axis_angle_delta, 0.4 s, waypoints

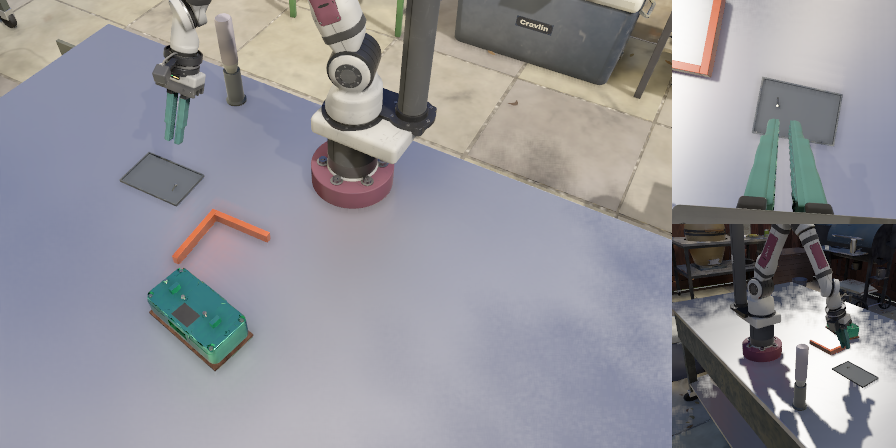R 175 -302 118, 37 -7 -93, 14 -98 13, 10. Camera 783 442 936, -54 -34 -77, -52 86 -1

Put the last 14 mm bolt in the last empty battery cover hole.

position: -0.4 -0.3 -3.8; rotation: 0.33 -0.94 0.11 27.7
